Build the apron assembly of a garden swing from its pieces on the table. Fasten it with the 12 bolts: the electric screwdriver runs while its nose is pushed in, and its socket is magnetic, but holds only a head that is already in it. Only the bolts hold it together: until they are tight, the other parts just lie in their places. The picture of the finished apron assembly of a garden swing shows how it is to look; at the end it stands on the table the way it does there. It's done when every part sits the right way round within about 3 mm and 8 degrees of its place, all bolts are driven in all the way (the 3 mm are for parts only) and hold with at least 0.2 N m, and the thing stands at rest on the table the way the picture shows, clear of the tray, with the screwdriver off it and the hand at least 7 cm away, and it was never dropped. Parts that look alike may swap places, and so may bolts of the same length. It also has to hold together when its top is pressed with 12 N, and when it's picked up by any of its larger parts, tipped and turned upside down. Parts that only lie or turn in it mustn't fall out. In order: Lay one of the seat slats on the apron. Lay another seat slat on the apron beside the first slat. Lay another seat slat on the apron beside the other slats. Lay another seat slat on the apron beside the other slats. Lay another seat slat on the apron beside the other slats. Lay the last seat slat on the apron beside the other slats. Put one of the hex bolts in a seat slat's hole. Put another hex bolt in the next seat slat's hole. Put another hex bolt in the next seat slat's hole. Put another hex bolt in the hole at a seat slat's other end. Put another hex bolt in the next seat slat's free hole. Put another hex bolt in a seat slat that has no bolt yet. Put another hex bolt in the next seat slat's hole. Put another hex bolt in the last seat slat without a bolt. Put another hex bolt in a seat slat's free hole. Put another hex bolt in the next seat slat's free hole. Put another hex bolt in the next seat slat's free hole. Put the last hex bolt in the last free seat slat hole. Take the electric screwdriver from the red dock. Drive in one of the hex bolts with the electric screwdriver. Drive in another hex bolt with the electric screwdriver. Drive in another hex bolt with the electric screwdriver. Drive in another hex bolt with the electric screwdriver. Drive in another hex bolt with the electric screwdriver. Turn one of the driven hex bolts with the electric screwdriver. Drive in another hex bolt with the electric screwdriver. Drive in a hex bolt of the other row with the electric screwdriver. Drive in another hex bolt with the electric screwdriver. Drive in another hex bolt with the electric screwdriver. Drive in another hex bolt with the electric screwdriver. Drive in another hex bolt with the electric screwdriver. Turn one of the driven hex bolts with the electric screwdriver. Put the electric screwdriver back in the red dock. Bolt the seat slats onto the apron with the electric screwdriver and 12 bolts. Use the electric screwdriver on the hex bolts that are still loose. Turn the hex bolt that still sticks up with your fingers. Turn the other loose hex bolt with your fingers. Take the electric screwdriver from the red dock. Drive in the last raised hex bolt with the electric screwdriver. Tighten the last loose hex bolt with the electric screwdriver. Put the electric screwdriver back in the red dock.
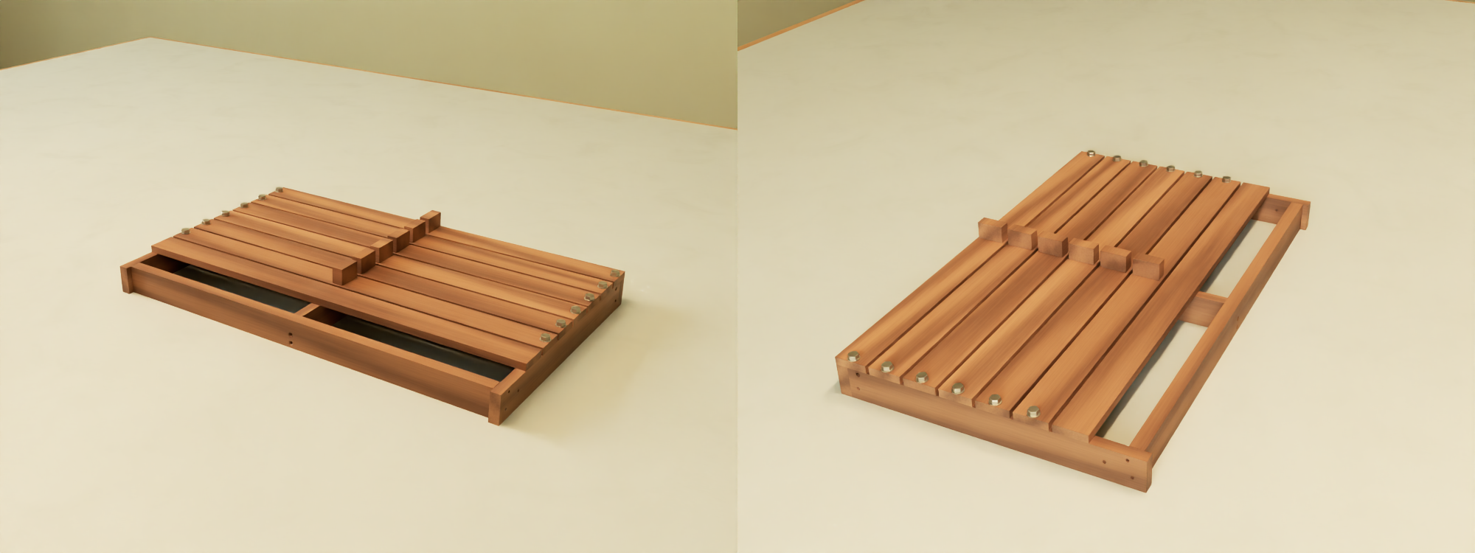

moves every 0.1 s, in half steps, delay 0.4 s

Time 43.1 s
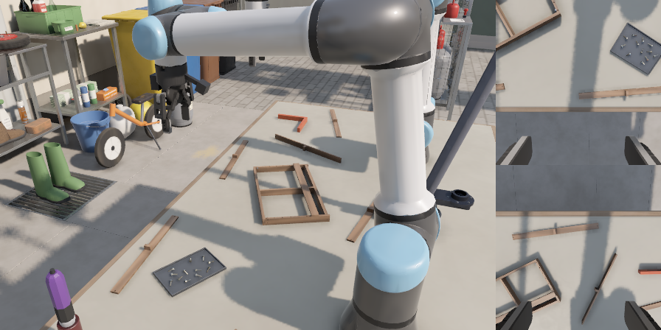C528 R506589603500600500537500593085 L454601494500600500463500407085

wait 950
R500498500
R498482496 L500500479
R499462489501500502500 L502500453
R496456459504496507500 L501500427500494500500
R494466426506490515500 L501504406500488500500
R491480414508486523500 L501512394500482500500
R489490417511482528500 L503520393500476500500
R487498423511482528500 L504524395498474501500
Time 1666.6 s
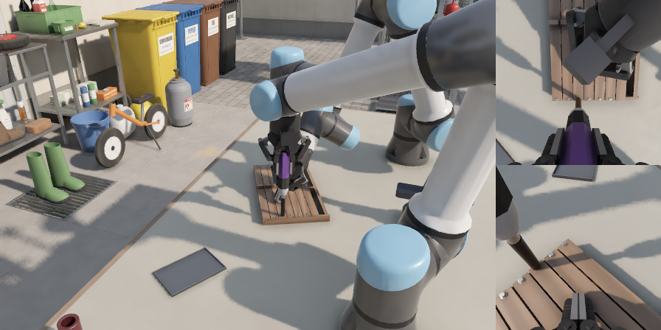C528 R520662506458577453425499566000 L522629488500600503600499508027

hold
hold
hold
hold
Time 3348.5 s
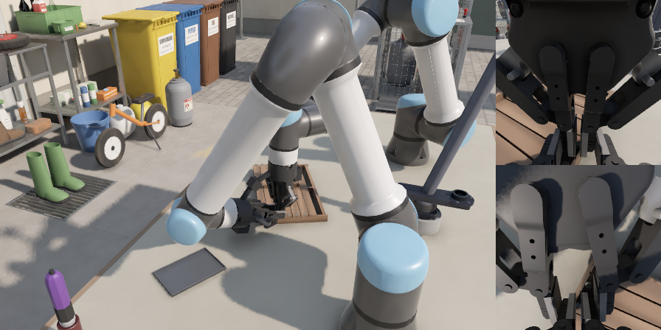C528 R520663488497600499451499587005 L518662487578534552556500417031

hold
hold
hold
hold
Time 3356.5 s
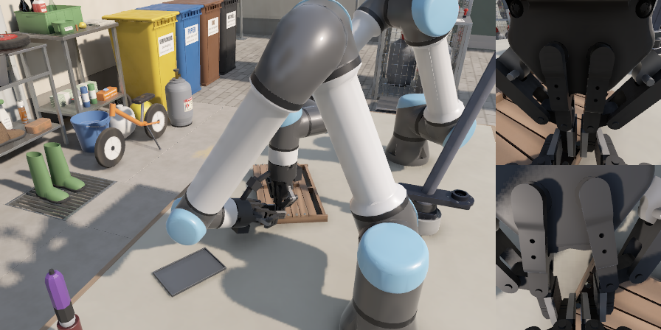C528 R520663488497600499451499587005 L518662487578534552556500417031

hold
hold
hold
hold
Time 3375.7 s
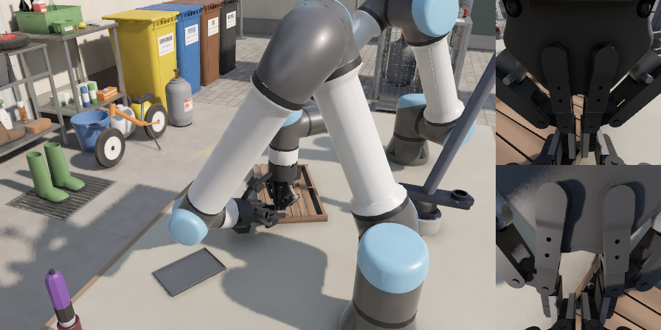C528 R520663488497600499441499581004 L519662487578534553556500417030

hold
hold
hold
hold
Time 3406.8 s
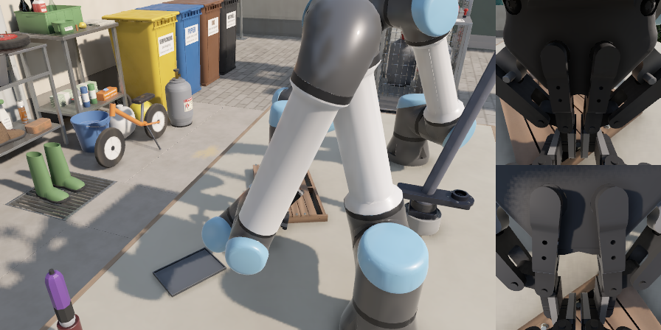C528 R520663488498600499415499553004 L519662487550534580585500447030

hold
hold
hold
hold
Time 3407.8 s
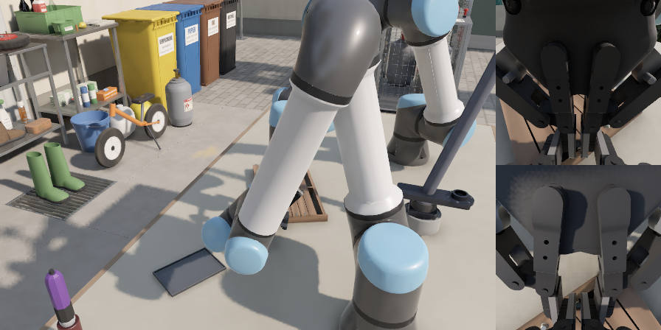C528 R520663488498600499415499553004 L519662487550534579584500446030

hold
hold
hold
hold
hold
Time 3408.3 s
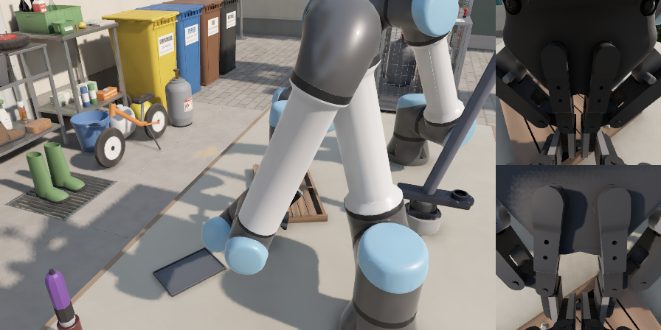C528 R520663488498600499415499553004 L519662487550534579584500446030

hold
hold
hold
hold
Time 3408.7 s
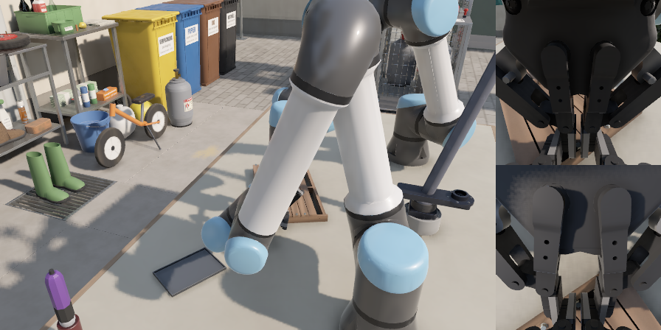C528 R520663488498600499415499553004 L519662487550534579584500446030

hold
hold
hold
hold
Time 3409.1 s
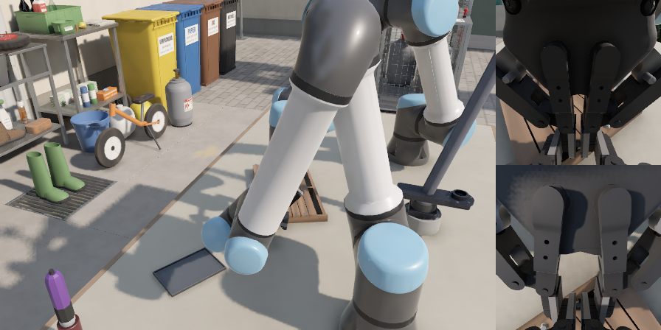C528 R520663488498600499415499553004 L519662487551534579584500446030

hold
hold
hold
hold
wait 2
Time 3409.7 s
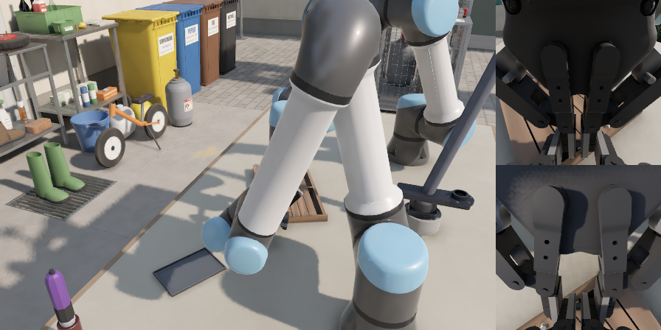C528 R520663488498600499415499553004 L519662487551534579584500446030

hold
hold
hold
hold
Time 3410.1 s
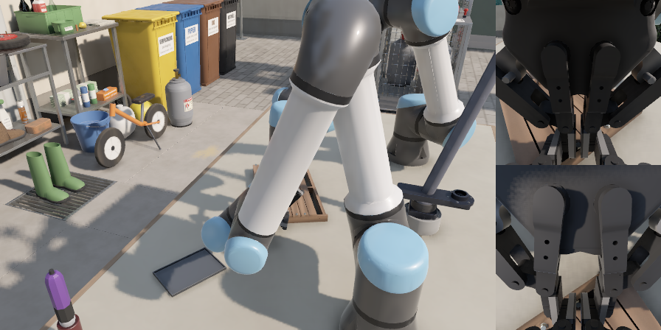C528 R520663488498600499415499553004 L519662487551534579584500446030

hold
hold
hold
hold
hold
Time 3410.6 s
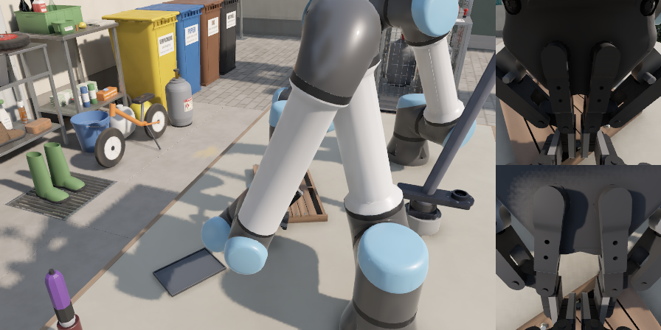C528 R520663488498600499415499553004 L519662487551534579584500446030

hold
R511542508503496496500
R511542508503494496500
hold
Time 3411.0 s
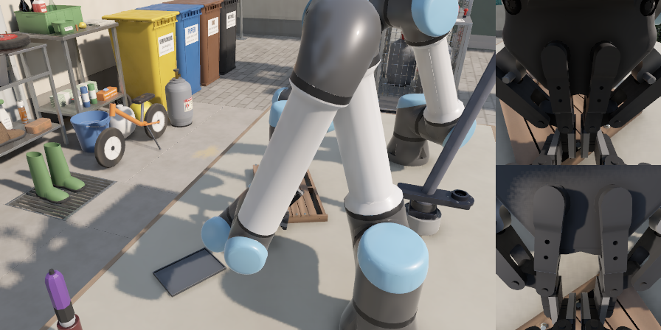C528 R520663488498600499415499553005 L519662487551534579584500446030

R511542508503492496500
hold
R511542508503492496500
hold
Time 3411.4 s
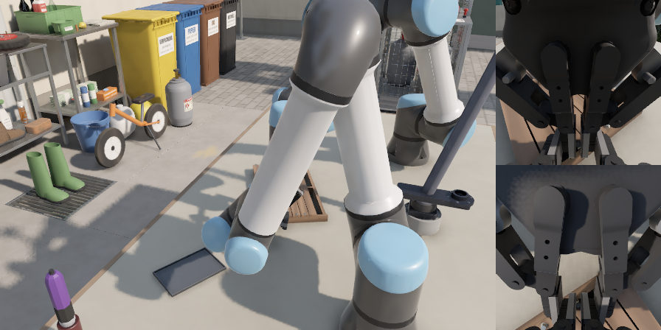C528 R520663488498600499415499552005 L519662487550534579585500447030

hold
hold
hold
hold
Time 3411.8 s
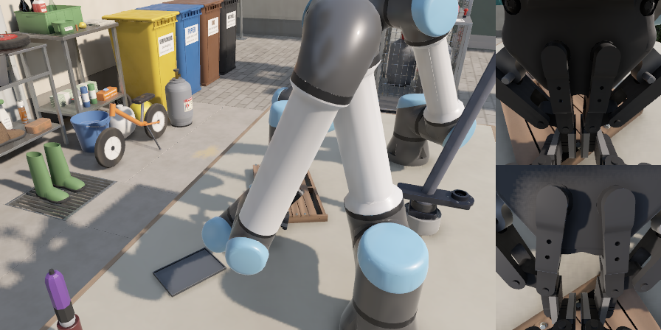C528 R520663488498600499413499550005 L519662487550534580585500447030

hold
hold
hold
hold
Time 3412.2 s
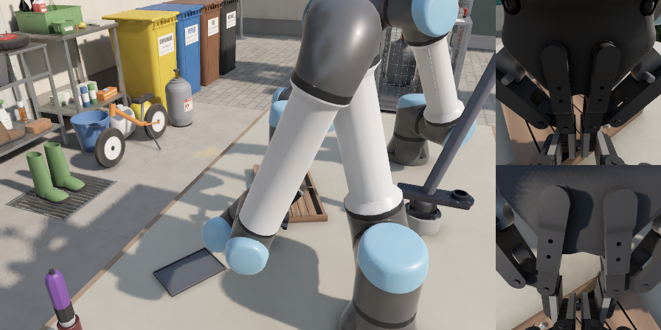C528 R520663488498600499413499550005 L519662487550534580585500447030

hold
hold
hold
hold
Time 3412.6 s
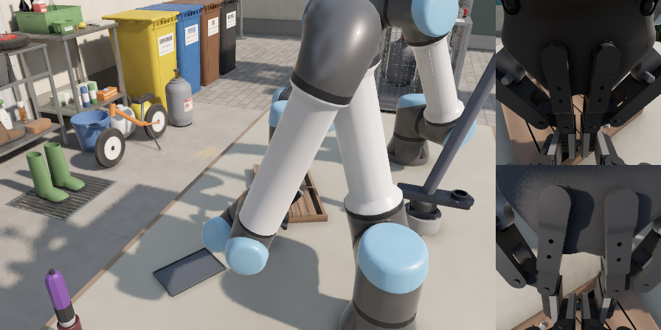C528 R520663488498600499413499549005 L519662487550534580585500447030

hold
hold
hold
hold
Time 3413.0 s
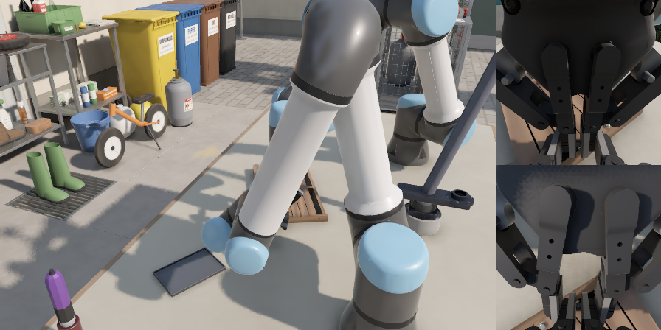C528 R520663488498600499413499549005 L519662487550534579584500447030

hold
hold
hold
hold
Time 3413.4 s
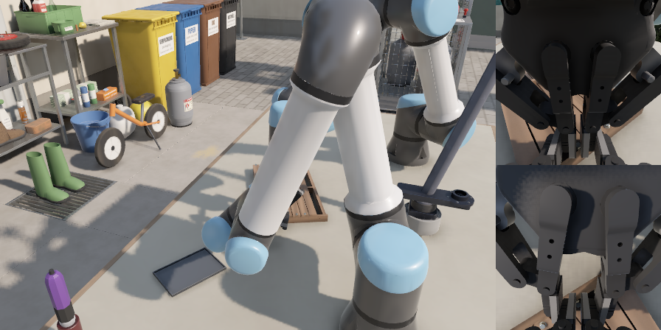C528 R520663488498600499413499549005 L519662487550534579584500446030

hold
hold
hold
hold
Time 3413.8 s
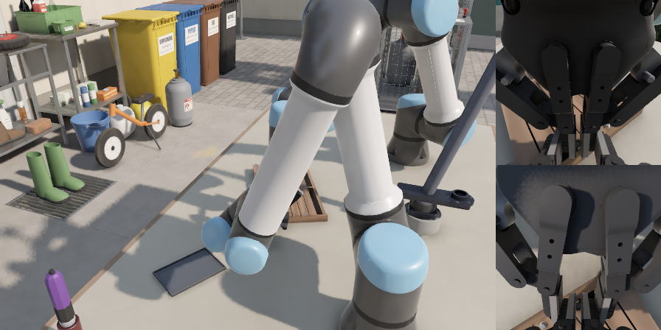C528 R520663488498600499413499549005 L519662487550534579584500446030

hold
hold
hold
hold
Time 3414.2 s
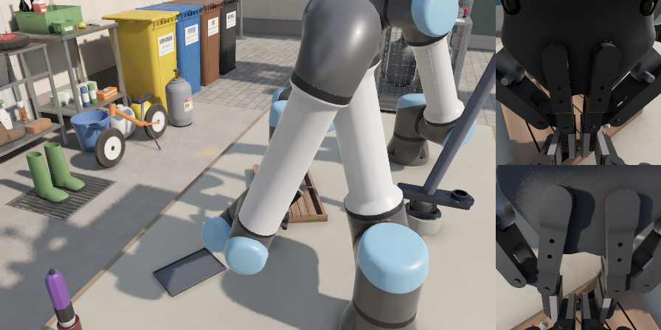C528 R520663488498600499413499549005 L519662487550534579584500446030

hold
hold
hold
hold
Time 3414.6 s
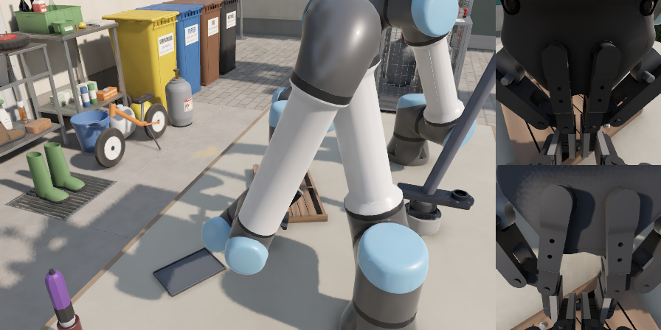C528 R520663488498600499413499549005 L519662487550534579584500446030

hold
hold
hold
hold
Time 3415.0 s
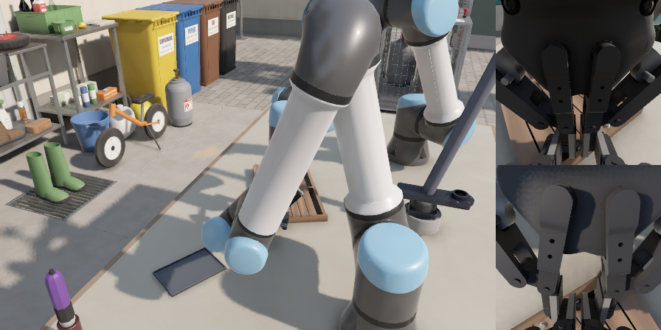C528 R520663488498600499413499549005 L519662487550534579584500446030

hold
hold
hold
hold
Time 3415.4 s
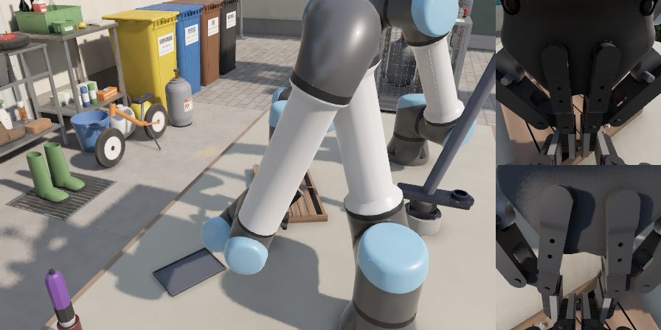C528 R520663488498600499413499549005 L519662487551534579584500446030

hold
hold
R511542508501496497500
hold
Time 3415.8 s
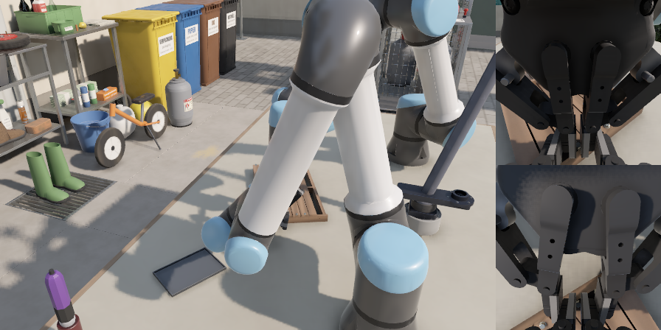C528 R520663488498600499413499549005 L519662487551534579584500446030

R511542508503494496500
R511542508503492496500
hold
R511542508503492496500
